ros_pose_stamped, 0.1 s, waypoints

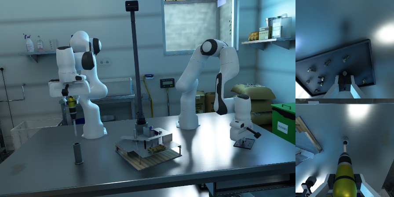R 472 -385 349, 1 0 -100, 0 -100 0, 34. L 457 576 17, 0 0 -100, 53 -85 0, 2. Camera 1630 -83 572, -98 9 -20, 10 99 -6
right_pose: {position: {x: 0.4718, y: -0.3849, z: 0.3489}, orientation: {x: -1.000, y: 0.002, z: -0.003, w: 0.002}}
right_gripper: {position: 0.0344}
left_pose: {position: {x: 0.4565, y: 0.5757, z: 0.0172}, orientation: {x: -0.962, y: -0.274, z: 0.001, w: 0.000}}
left_gripper: {position: 0.0025}

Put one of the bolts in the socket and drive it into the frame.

right_pose: {position: {x: 0.4699, y: -0.3643, z: 0.3516}, orientation: {x: -1.000, y: 0.002, z: -0.005, w: 0.002}}
right_gripper: {position: 0.0246}
left_pose: {position: {x: 0.4560, y: 0.5734, z: 0.0301}, orientation: {x: -0.962, y: -0.274, z: 0.001, w: 0.001}}
left_gripper: {position: 0.0055}
